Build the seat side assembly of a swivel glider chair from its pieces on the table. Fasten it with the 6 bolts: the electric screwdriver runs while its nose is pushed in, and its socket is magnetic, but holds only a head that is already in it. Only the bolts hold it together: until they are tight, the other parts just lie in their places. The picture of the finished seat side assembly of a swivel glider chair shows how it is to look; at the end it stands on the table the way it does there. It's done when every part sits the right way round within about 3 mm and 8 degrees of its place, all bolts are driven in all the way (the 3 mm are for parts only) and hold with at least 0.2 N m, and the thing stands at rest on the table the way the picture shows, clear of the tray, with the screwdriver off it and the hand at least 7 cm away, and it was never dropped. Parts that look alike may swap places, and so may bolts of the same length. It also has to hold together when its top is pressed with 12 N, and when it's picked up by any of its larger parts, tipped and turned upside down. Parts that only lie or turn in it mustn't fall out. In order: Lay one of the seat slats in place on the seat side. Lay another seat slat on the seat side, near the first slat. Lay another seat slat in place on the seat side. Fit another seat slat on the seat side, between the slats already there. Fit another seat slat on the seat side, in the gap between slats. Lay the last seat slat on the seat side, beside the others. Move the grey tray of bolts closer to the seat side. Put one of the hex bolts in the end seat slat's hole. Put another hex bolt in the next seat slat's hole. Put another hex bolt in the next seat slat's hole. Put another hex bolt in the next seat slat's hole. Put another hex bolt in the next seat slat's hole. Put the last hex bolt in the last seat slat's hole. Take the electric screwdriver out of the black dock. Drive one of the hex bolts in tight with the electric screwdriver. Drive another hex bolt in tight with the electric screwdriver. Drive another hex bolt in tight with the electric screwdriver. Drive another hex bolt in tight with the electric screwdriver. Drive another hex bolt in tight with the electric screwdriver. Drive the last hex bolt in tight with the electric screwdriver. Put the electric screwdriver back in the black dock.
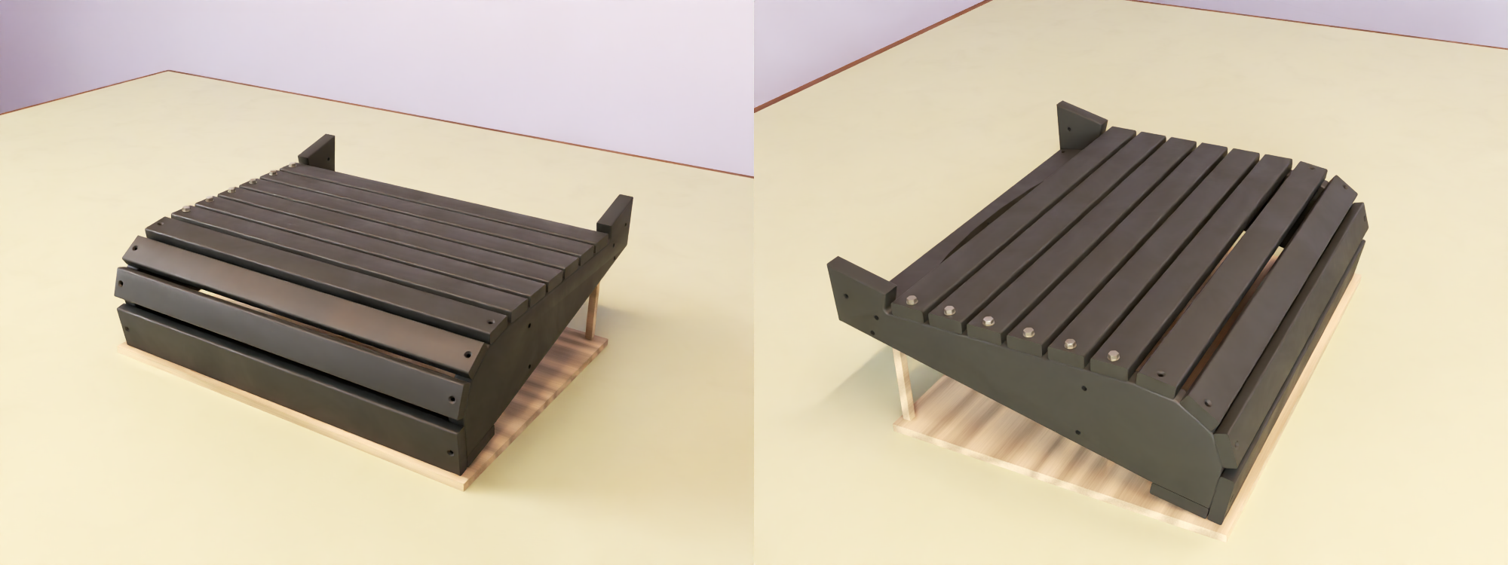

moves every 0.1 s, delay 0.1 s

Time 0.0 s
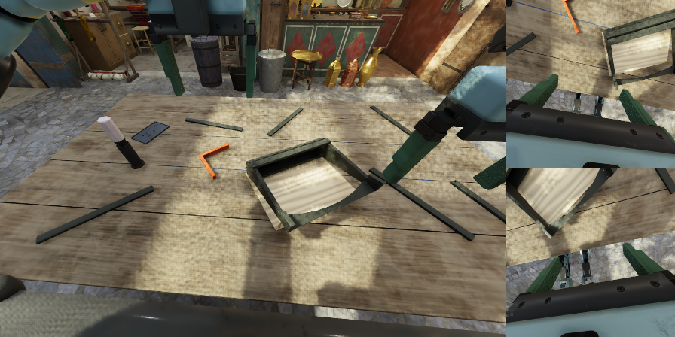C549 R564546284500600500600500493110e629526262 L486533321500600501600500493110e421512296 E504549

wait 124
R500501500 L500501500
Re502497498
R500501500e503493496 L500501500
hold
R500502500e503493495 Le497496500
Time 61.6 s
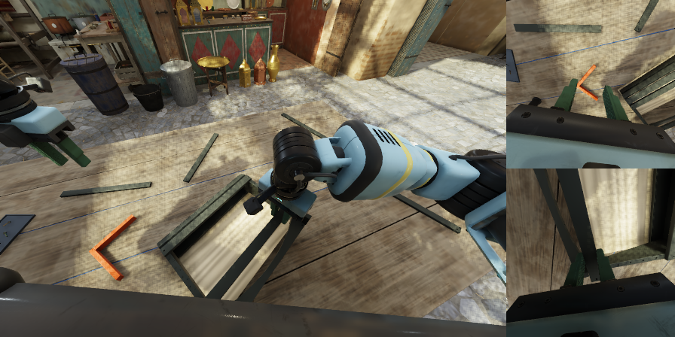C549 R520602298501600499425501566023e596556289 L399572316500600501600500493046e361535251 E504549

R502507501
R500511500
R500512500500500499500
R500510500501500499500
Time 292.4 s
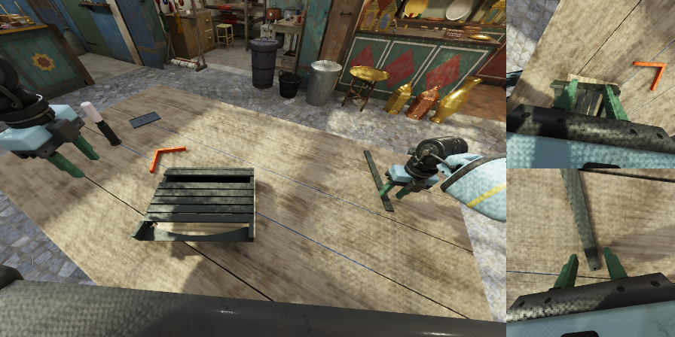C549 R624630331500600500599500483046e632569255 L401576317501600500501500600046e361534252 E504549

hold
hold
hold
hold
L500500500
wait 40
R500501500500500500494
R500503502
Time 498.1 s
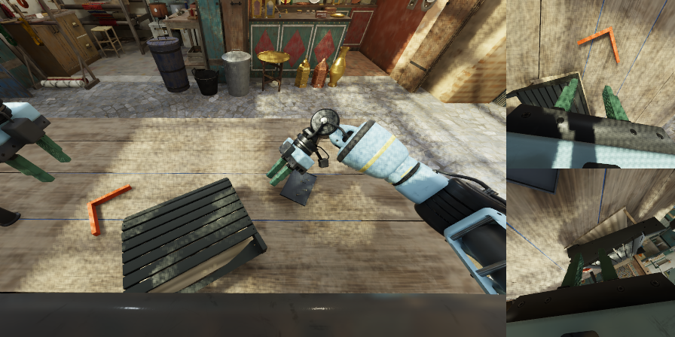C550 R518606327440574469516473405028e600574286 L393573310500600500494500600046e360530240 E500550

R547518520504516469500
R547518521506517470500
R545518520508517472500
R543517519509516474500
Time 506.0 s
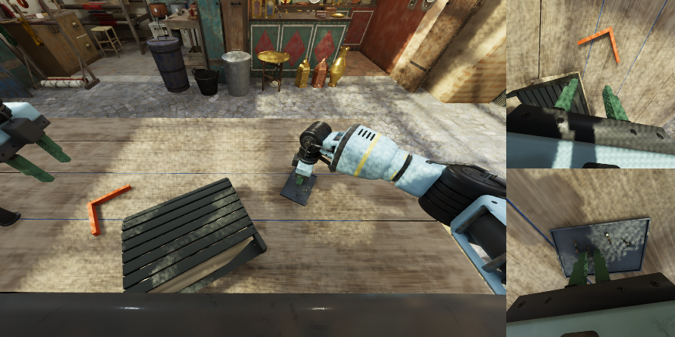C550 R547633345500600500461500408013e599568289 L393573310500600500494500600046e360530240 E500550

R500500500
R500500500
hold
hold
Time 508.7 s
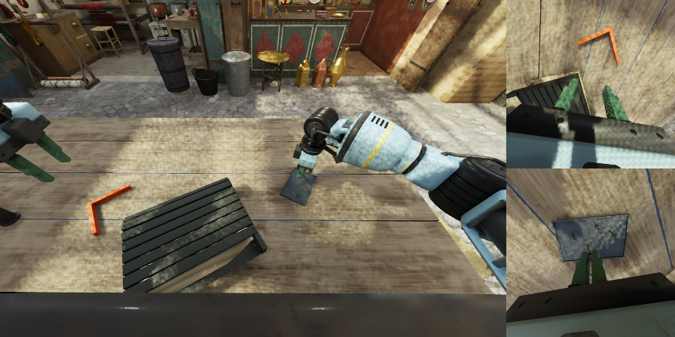C550 R544620342494600497466495406006e602563290 L393573310500600500494500600046e360530240 E500550

R467479470493483521500
R464479467493481524500
R462479466494481526500
R462478466496482527500
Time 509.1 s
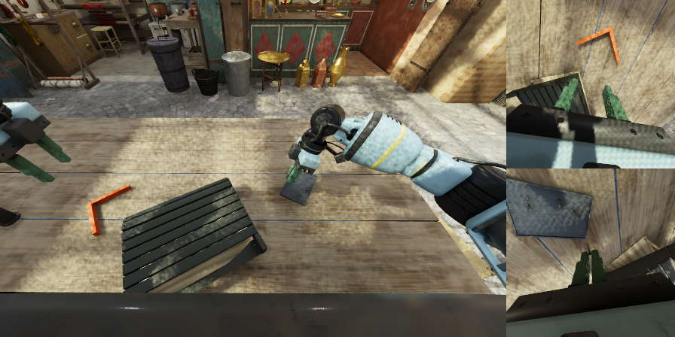C550 R529611329466592482496480402006e605565287 L393573310500600500494500600046e360530240 E500550

R463478466498483528500
R463478466499483528500
R463478466500485528500
R463478467501487529500
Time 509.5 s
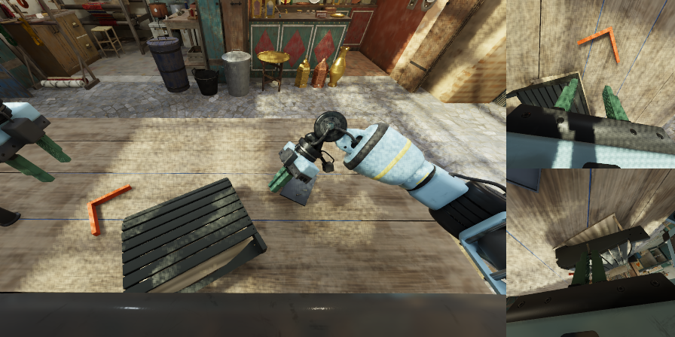C550 R513601314438572468529483406006e606573284 L393573309500600500494500600046e360530240 E500550

R467484471502490525500
R471491476502492520500
R477500482501495513500
R482507488500498507500
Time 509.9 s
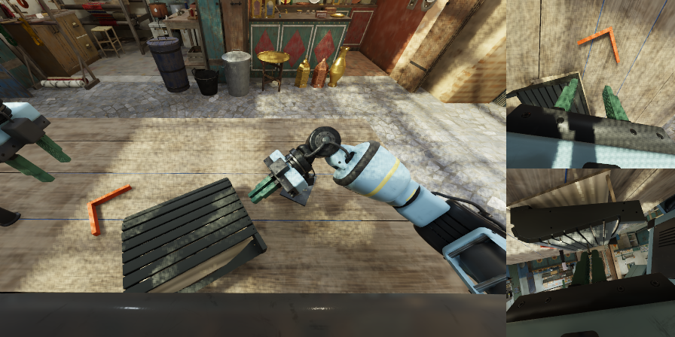C550 R500595303423549459546498411006e603583280 L393573309500600500494500600046e360530240 E500550

R488509493
R493508496
R497505498
R499502499
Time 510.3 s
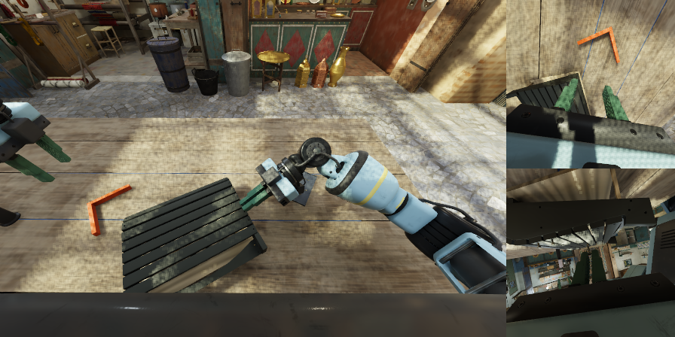C550 R495599300422546459547499411006e600588278 L393573309500600500494500600046e360530240 E500550

R500500500501500500500
hold
hold
hold
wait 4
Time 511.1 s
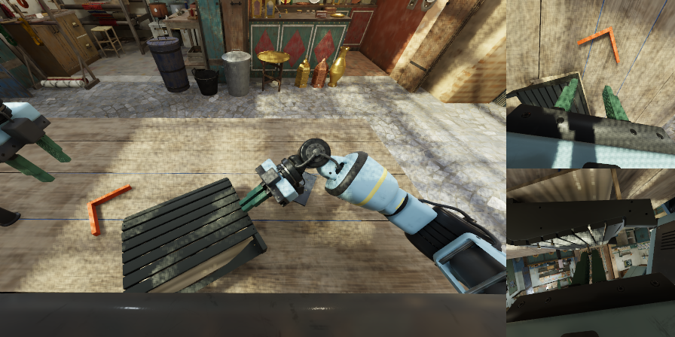C550 R495599300422547459547500411006e600588278 L393573309500600500494500600046e360530240 E500550

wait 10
R498501503
R496502506
R492502511
R490503515
R491505513
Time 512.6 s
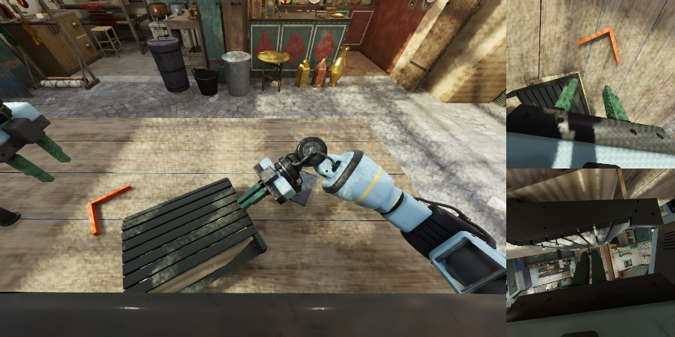C550 R494599302422547459547500411006e597588279 L393573310500600500494500600046e360530240 E500550

R494506510
R497506505
R499504502
R500503500
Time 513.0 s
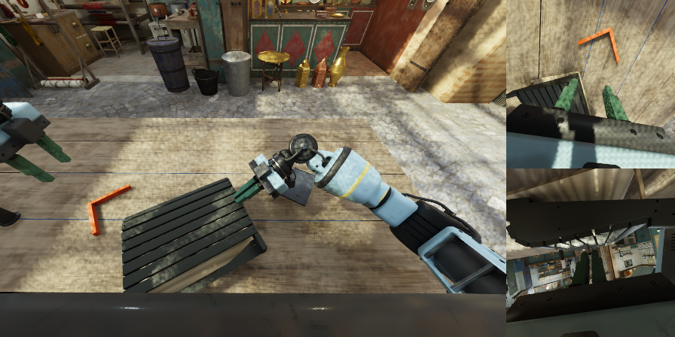C550 R491602307422547459547500412006e593588281 L393573309500600500494500600046e360530240 E500550

hold
hold
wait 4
R500502500
R500503500
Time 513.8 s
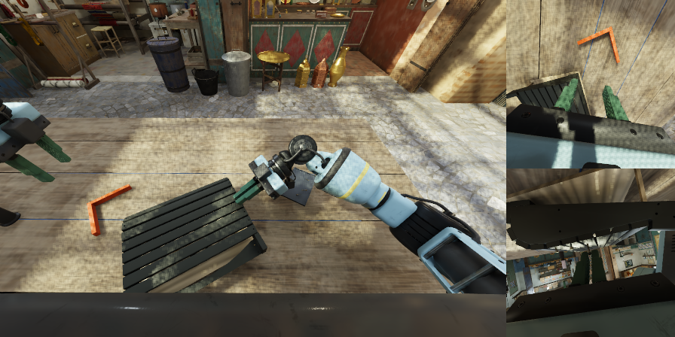C550 R491602307422547459547500411006e593588281 L393573309500600500494500600046e360530240 E500550

R500504500
R500503500
R500503500
R500503500
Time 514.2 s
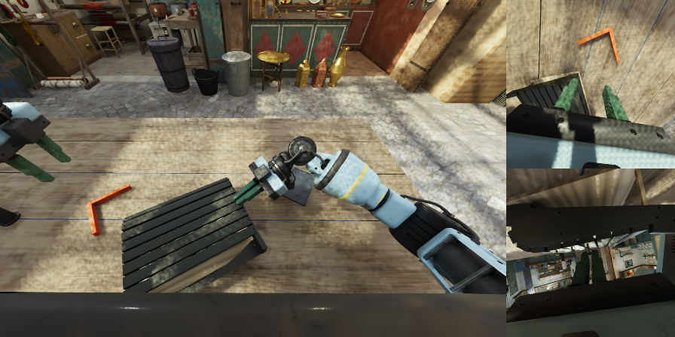C550 R491604307422547459546500411006e593589281 L393573309500600500494500600046e360530240 E500550

R500500500
hold
hold
hold
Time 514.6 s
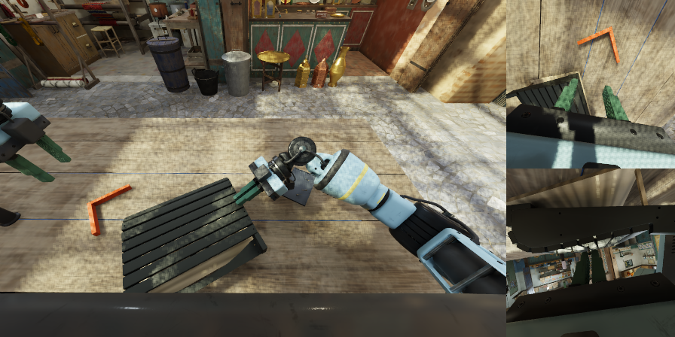C550 R491604307422547459547500411006e593589281 L393573309500600500494500600046e360530240 E500550

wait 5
R500501500
hold
R499502499
hold
R498502499
R499502500499500501500
R500500500497500505500
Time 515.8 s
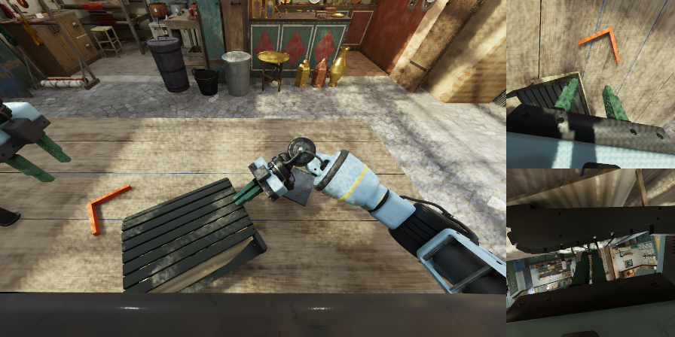C550 R490604306422547459546500411006e593589281 L393573309500600500494500600046e360530240 E500550

R501500501495500508500
R502500501494500511500
R502500501494500512500
R502500501494500512500
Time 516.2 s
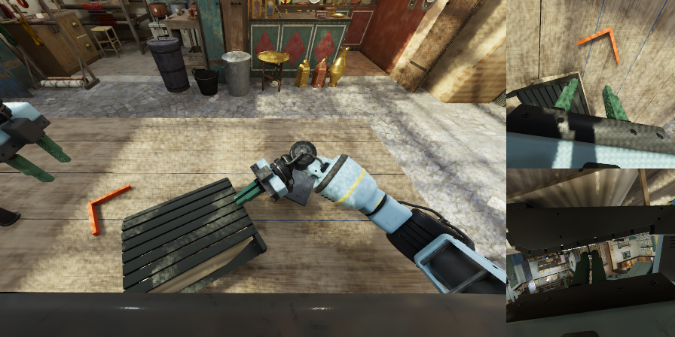C550 R491604307417535456547500412006e592593278 L393573309500600500494500600046e360530240 E500550

R502500501495500510500
R501500501497500506500
hold
R500500500
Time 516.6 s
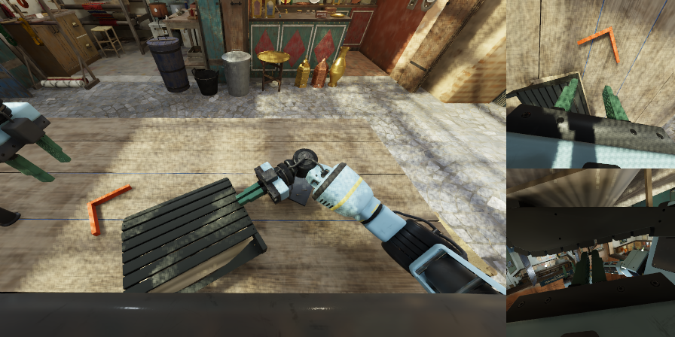C550 R492604307413520454547500412006e591597275 L393573309500600500494500600046e360530240 E500550

hold
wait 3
R501501500499500501500
R501502500
R500503500
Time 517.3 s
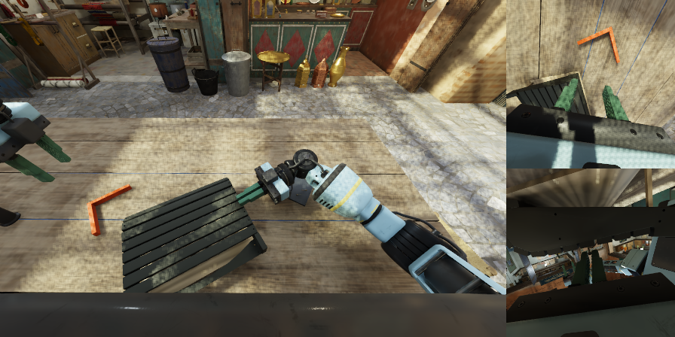C550 R492605307413519454547500412006e590597275 L393573310500600500494500600046e360530240 E500550

R500503500
R500503500
R500503500
R500504500
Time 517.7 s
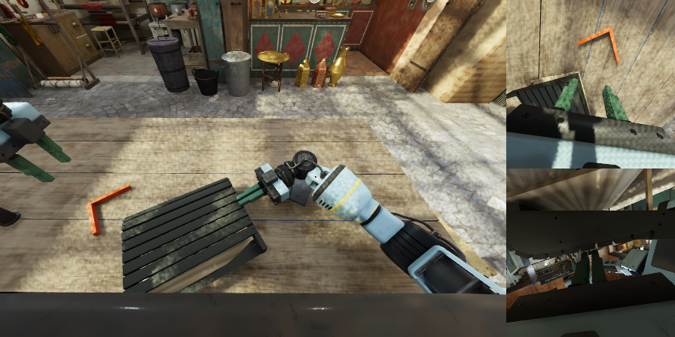C550 R492606307413519454547500412006e590598274 L393573310500600500494500600046e360530240 E500550

R500500500500500500500
hold
hold
hold
hold
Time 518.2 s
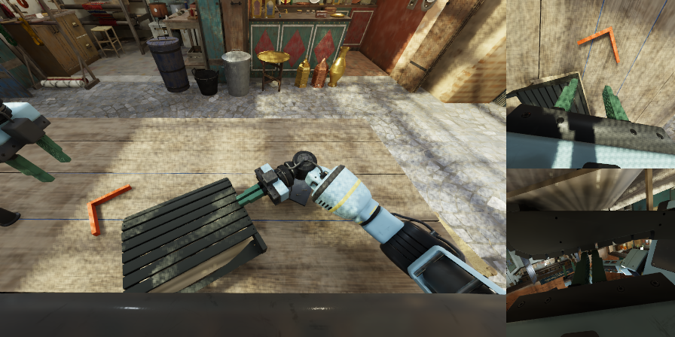C550 R492606307413519454547500412006e590598274 L393573309500600500494500600046e360530240 E500550

hold
R500500500500500500515
R500500500500500500505
hold
hold
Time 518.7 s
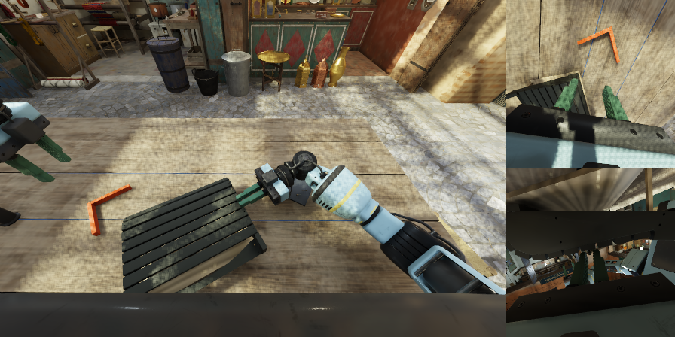C550 R492606307413519454547500412011e590598274 L393573309500600500494500600046e360530240 E500550

hold
hold
hold
hold
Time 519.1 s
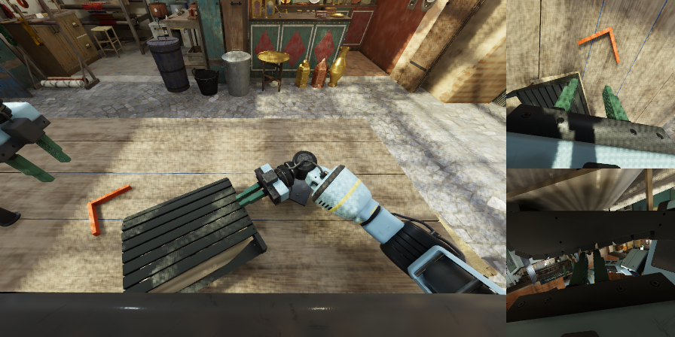C550 R492606307413519454547500412011e590598274 L393573309500600500494500600046e360530240 E500550

hold
hold
hold
hold
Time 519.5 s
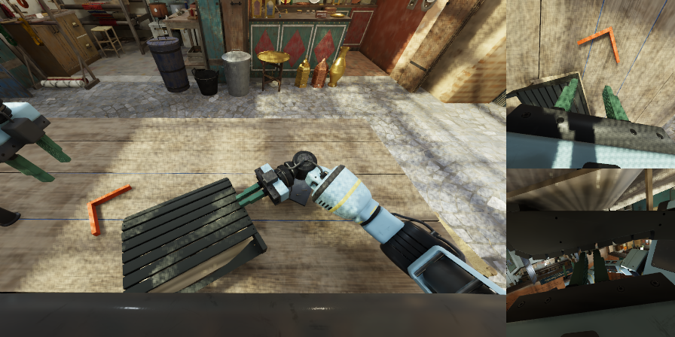C550 R492606307413519454547500412011e590598274 L393573309500600500494500600046e360530240 E500550

hold
hold
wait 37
R501499500
R503497501
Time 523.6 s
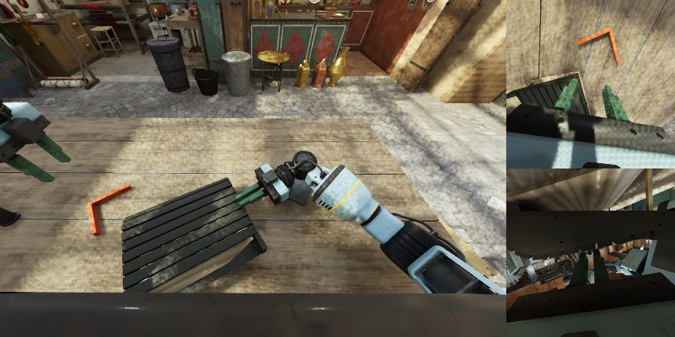C550 R492606307413519454547500412011e590598274 L393573309500600500494500600046e360530240 E500550

R507494504500500498500
R513490507500501494500
R520489511499502487517
R528492515498504479500
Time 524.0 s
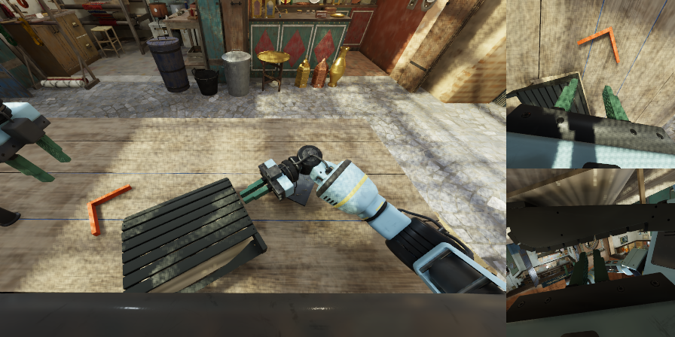C550 R496602309414524455546497411011e592596275 L393573309500600500494500600046e360530240 E500550

R535498520497506473500
R540506523497508469500
R543513525498510467500
R544517527500512467500
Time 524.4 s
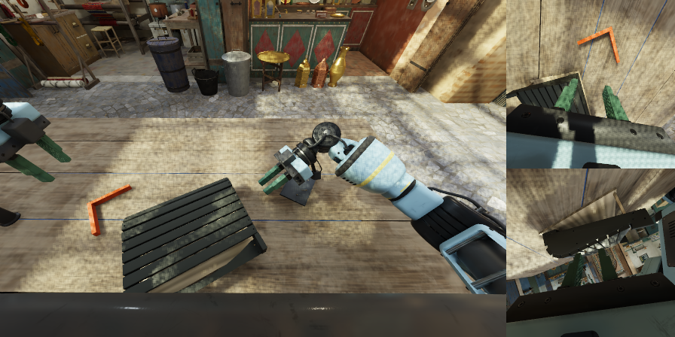C550 R511603318426556461531477408028e601582281 L393573310500600500494500600046e360530240 E500550

R545518527501513468500
R545518527502515469500
R546517528504516469500
R546516529506517470500
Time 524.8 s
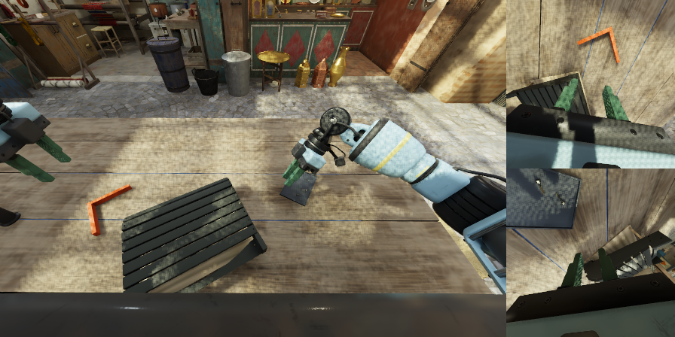C550 R531611330453585476498471404028e606570285 L393573309500600500494500600046e360530240 E500550

R545516529507518472500
R544516528508518473500
R538517523508515477500
R528520517507511483500
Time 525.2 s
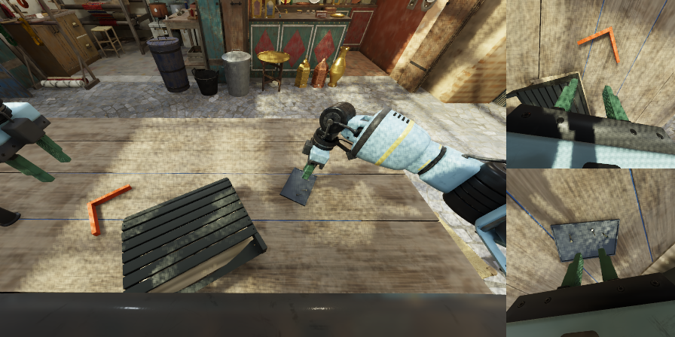C550 R550617342488599493464489407028e607563287 L393573309500600500494500600046e360530240 E500550

R518523510505507490500
R508524505503503495500
R502521502501501498500
R500514500
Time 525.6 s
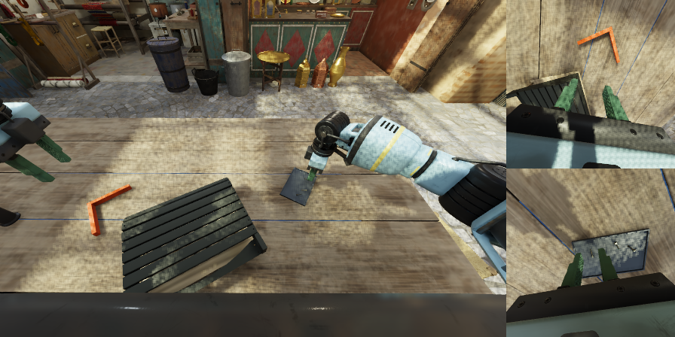C550 R557627346501600500455500411028e606564287 L393573309500600500494500600046e360530240 E500550

R500507499
R500503499
R500501500
hold
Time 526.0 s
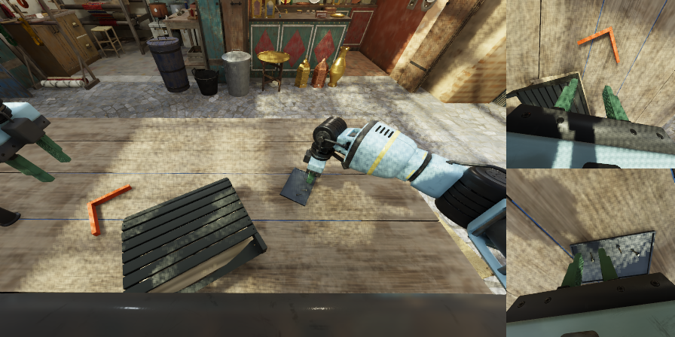C550 R557630346501600500455500411028e605566287 L393573310500600500494500600046e360530240 E500550

hold
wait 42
R498500501500500500487
R495501502
R492501504
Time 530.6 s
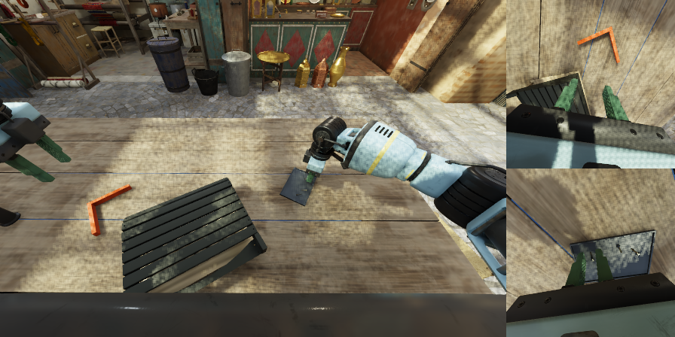C550 R556630346501600500455500411015e605566287 L393573310500600500494500600046e360530240 E500550

R490502505
R489502505500499500500
R492503504
R495502502
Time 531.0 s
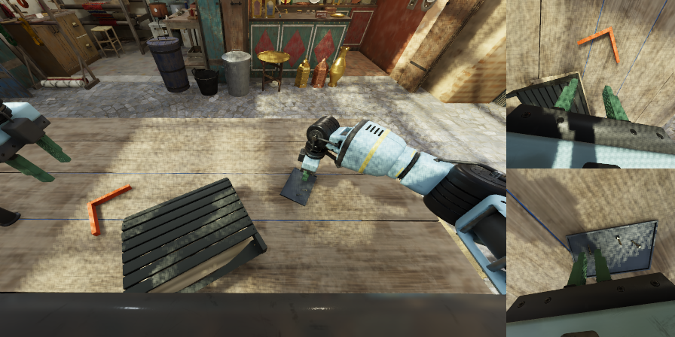C550 R552631348501600500456500410015e601567289 L393573309500600500494500600046e360530240 E500550

hold
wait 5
R500501501
R500502501
R500503500
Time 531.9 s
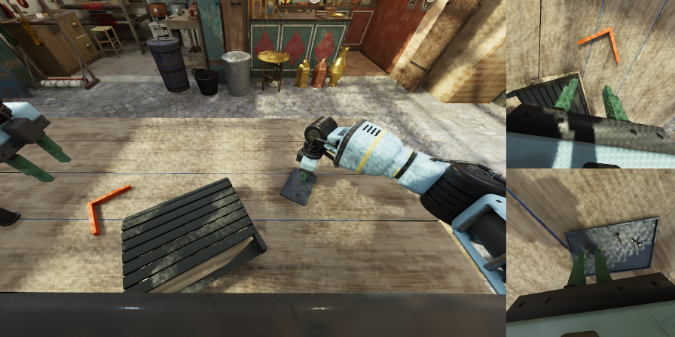C550 R551631348501600500456500410015e600567289 L393573310500600500494500600046e360530240 E500550

R500503499
R500503500
R500503500
R500503500
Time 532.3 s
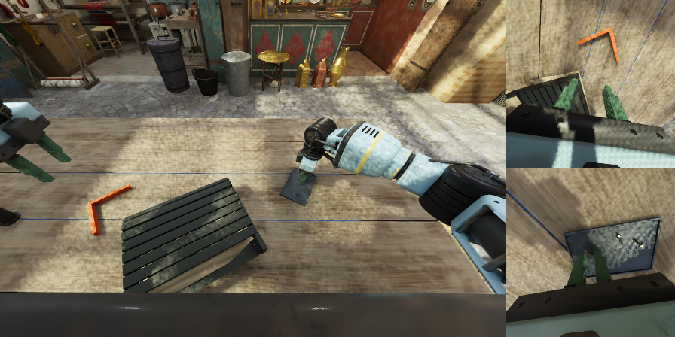C550 R551633348501600500456500410015e599568289 L393573310500600500494500600046e360530240 E500550

R500503500
R500503500
R500500500
hold
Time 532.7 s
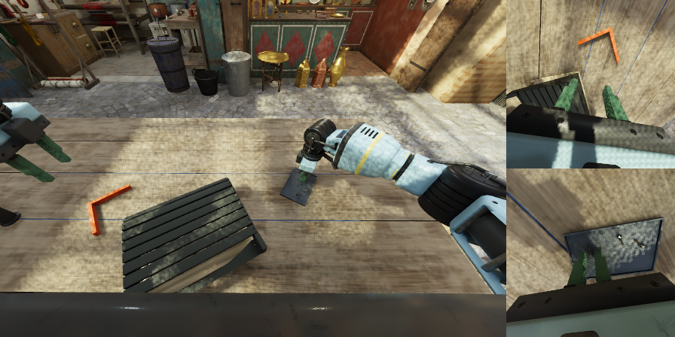C550 R551633349501600500456500410015e599568289 L393573310500600501494499600046e360530241 E500550

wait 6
R500500500500500500485
hold
hold
hold
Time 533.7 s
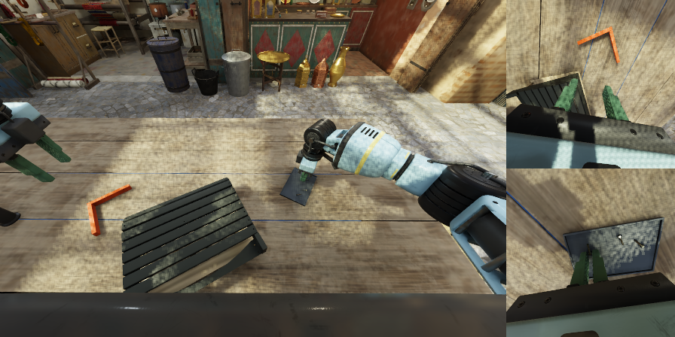C550 R551633348501600500456500410007e599568289 L393573309500600500494500600046e360530240 E500550

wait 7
R500499500
R500496500
R500490501
R500483500
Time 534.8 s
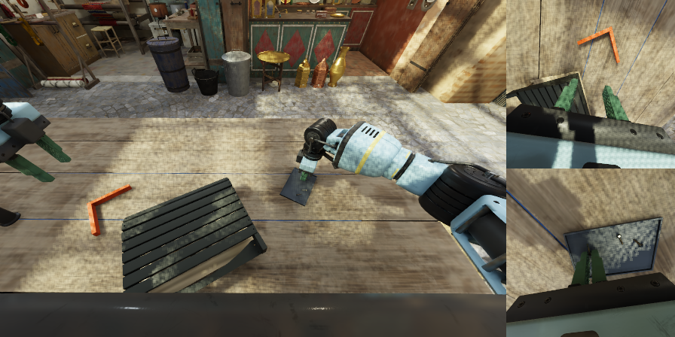C550 R551632348501600500456500410006e599568289 L393573309500600500494500600046e360530240 E500550

R498477498500499502500
R494474493498496504500
R488474487496493507500
R480477479495489512500
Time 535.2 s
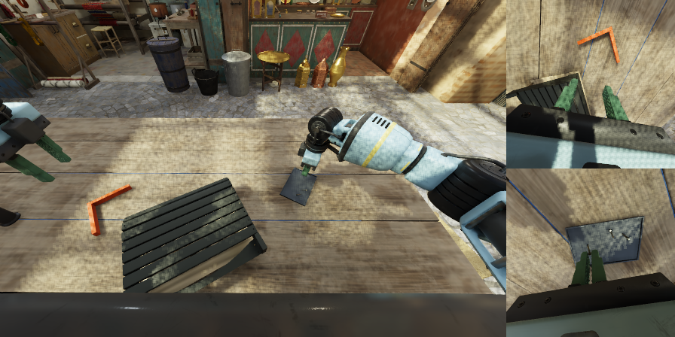C550 R550622347497600498460497409006e602564289 L393573310500600500494500600046e360530240 E500550

R474480471494485516500
R469481466493483520500
R467482464494482522500
R467483463495483522500
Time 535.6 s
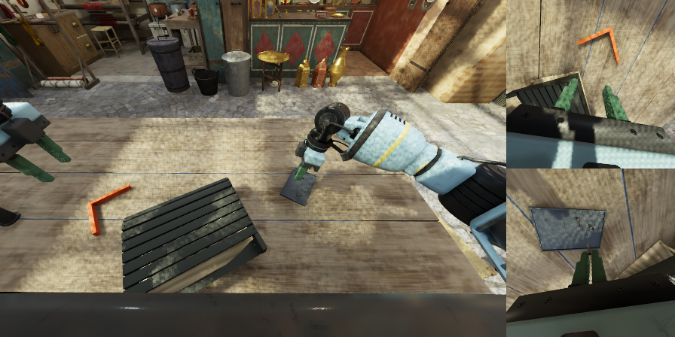C550 R538613334474596487483482403006e606564287 L393573310500600500494500600046e360530240 E500550

R466483463496483523500
R466482464498484524500
R467481465499484525500
R468481465500485525500
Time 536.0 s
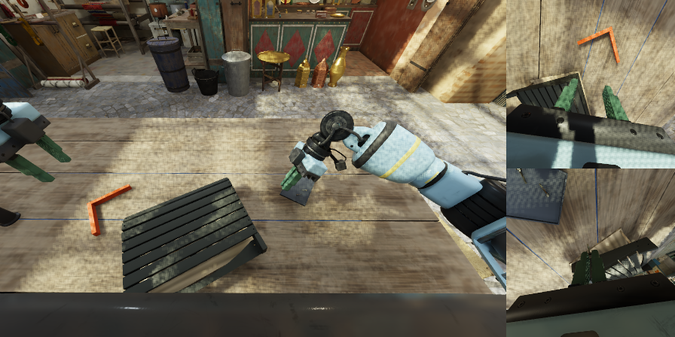C550 R524606318449582473515478404006e609570283 L393573309500600500494500600046e360530240 E500550

R468481465500487525500
R468481465501488525500
R470483467502489524500
R473490472502492520500
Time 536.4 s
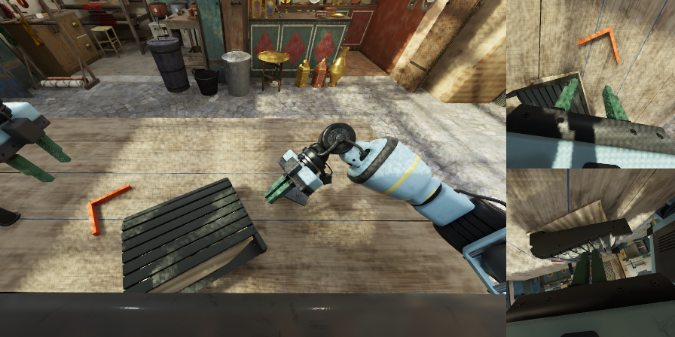C550 R510597303429559462540490409006e609579278 L393573309500600500494500600046e360530240 E500550

R476498477502495514500
R481505484501498508500
R485509490
R491509495500500501500
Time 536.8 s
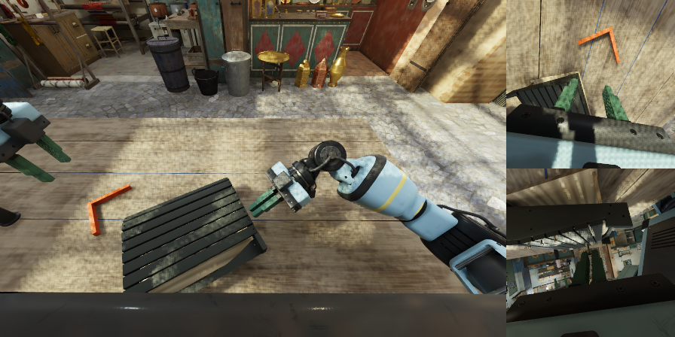C550 R501597295422547459547500411006e606587275 L393573310500600500494500600046e360530240 E500550

R495506498
hold
hold
hold
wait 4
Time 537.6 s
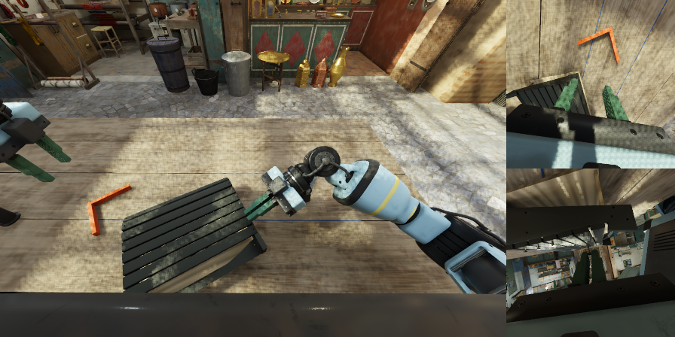C550 R499599294422546459547500411006e605589274 L393573309500600500494500600046e360530240 E500550

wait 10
R499501502
R497501504
R494502509
R491502513
R490504514
